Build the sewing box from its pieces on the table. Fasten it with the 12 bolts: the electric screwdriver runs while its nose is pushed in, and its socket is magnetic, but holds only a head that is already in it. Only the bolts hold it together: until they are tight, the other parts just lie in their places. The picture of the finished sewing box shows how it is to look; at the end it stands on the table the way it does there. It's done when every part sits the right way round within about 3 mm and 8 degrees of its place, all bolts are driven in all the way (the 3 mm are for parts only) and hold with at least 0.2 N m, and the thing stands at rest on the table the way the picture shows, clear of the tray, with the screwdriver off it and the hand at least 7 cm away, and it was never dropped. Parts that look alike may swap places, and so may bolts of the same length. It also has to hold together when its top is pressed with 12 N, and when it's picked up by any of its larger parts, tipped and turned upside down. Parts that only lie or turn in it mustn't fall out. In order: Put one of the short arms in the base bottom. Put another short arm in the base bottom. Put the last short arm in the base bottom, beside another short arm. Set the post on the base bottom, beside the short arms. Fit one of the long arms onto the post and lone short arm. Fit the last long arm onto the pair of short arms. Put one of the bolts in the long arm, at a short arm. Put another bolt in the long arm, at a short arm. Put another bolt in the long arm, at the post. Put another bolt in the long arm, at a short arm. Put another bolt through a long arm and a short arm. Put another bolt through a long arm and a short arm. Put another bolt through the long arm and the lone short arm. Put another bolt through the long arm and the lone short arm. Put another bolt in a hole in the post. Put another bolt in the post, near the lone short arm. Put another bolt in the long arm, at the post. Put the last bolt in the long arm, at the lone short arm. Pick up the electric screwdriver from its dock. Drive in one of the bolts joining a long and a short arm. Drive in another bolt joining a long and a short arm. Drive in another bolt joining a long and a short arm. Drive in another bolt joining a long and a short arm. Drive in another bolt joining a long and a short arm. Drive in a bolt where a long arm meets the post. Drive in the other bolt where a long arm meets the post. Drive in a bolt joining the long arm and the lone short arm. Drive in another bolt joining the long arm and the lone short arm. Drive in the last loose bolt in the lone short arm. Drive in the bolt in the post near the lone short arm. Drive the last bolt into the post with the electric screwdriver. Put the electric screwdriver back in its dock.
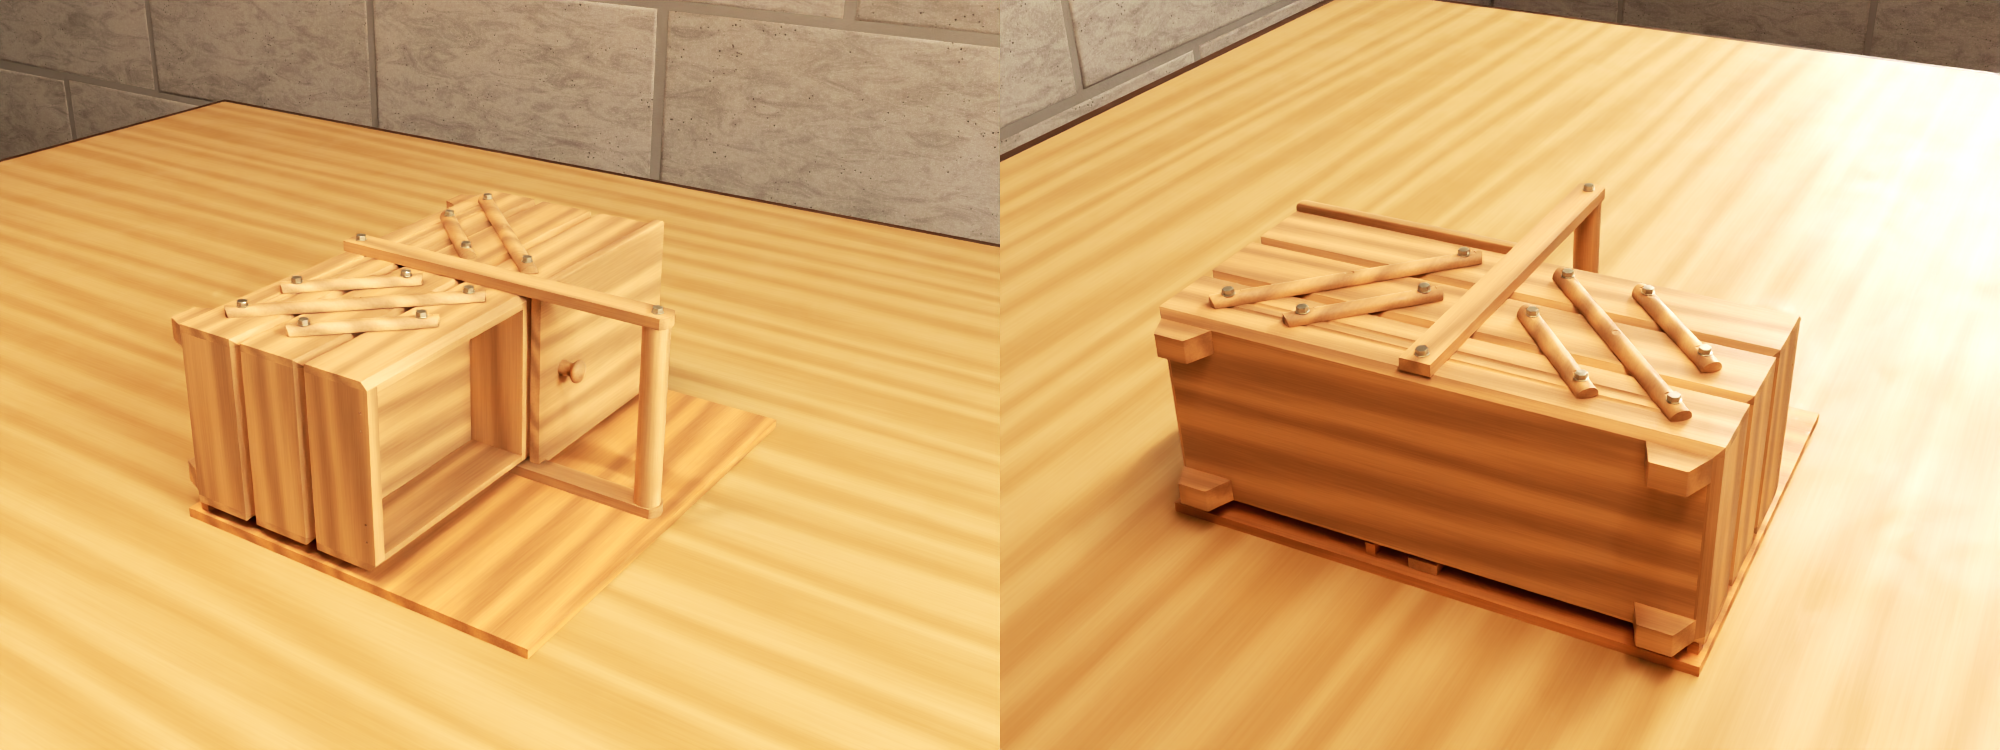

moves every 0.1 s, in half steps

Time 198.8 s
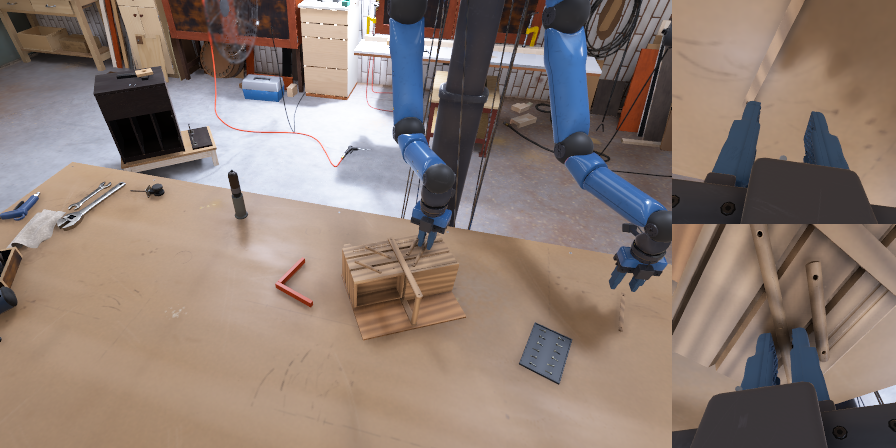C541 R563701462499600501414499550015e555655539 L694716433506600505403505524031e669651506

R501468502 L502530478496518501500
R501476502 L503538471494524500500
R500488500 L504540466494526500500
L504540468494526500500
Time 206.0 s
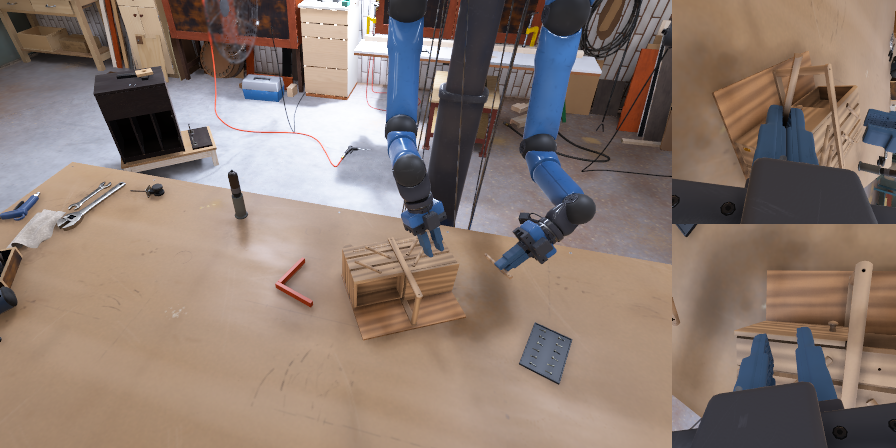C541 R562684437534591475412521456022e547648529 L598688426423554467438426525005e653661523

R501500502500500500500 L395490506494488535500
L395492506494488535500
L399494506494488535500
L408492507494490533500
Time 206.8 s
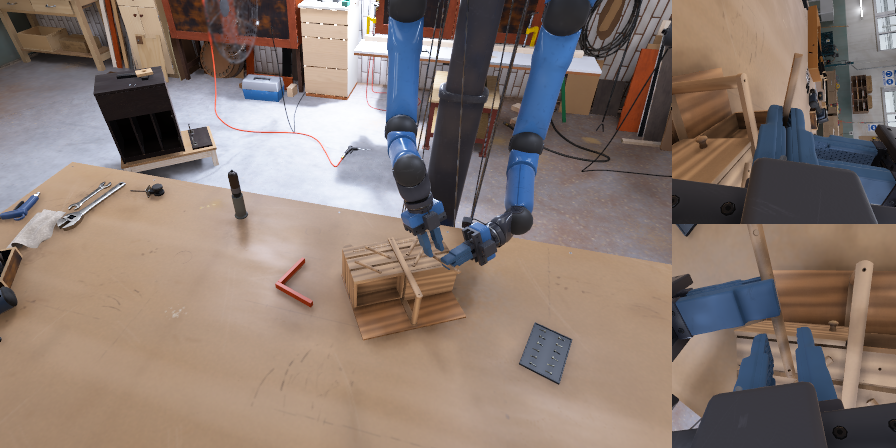C541 R562684437534591475413521456022e547648529 L566685428414522454465410524005e645661528

hold
hold
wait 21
R500500500
R502504499
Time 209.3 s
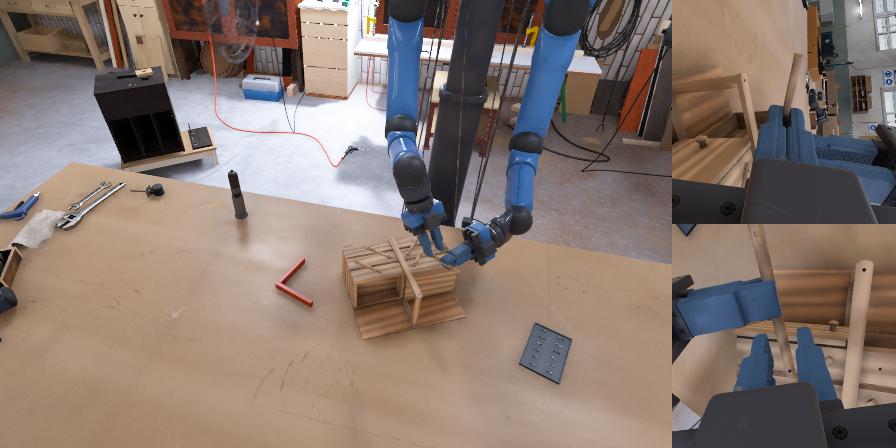C541 R562684437534591475413521456022e547648529 L566686428414522454465410524005e645661528

R507510497500500500493
R509516496
R509518496
R507516495
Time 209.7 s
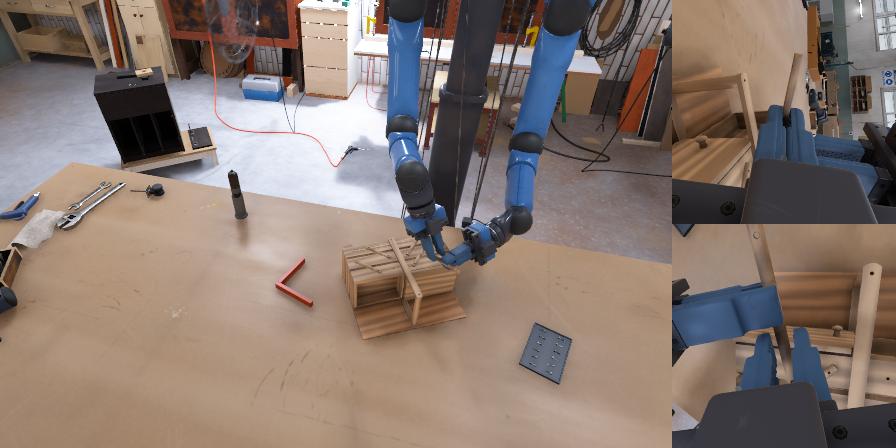C541 R564688436534591475413521456015e548648529 L567686428414522454465410524005e645661528

R505512496
R504506499
hold
hold
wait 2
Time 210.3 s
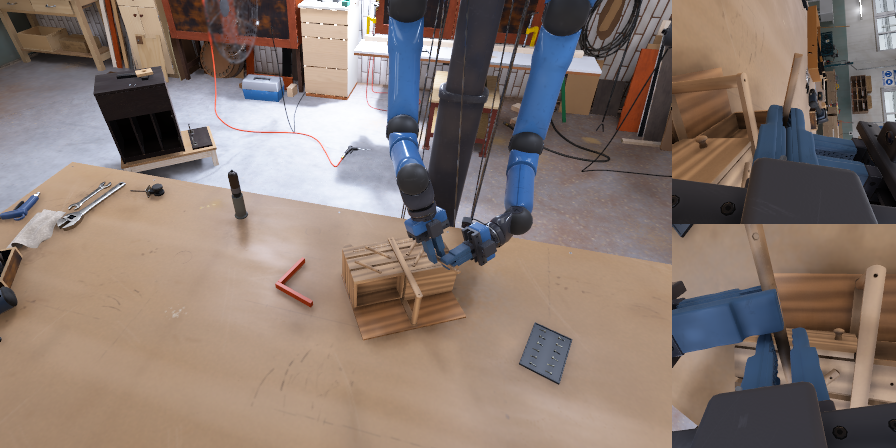C541 R564689436534591475413521456015e548648529 L566686428414522454465410524005e645661528

hold
hold
hold
hold
hold
hold
hold
hold
hold
hold
hold
hold
hold
R502500499
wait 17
R500500500500500500495
hold
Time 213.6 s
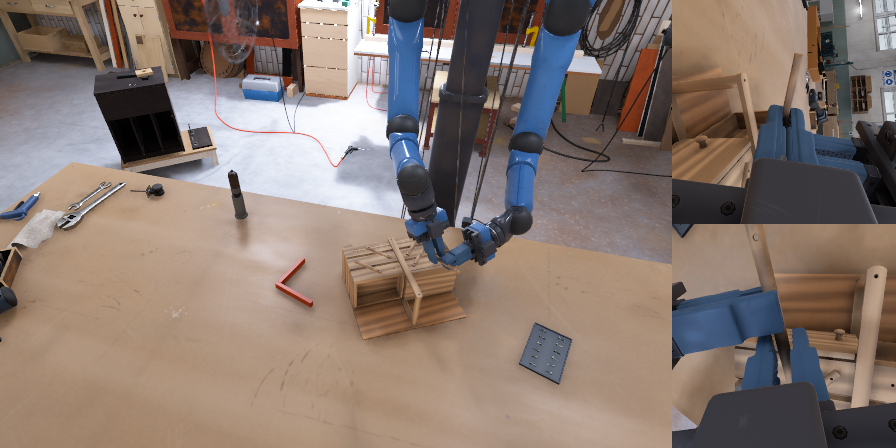C541 R564689435534591475413521456015e548648528 L566686428414522454465410524005e645661528

hold
hold
R500498500500500500497
hold
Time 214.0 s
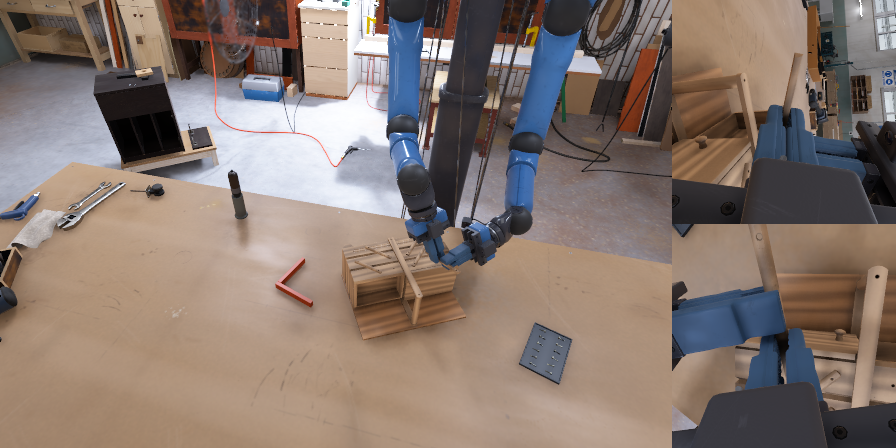C541 R564689436534591475413521456009e549648528 L566686428414522455465410524005e645661527

R498500501
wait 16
L502498499498500501512
hold
hold
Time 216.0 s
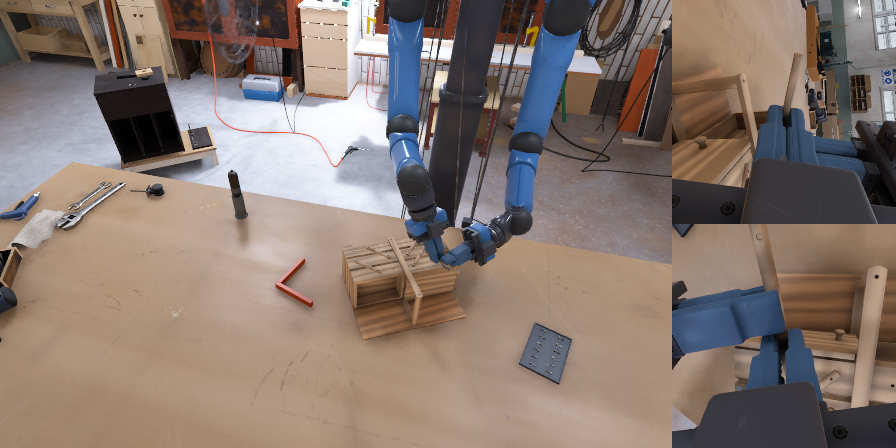C541 R564689435534591475413521456009e548648528 L566685428413521455465410525005e645661527

hold
R500498500500500500496 L501500502
R501498502500500500508
R493500499 L506498504
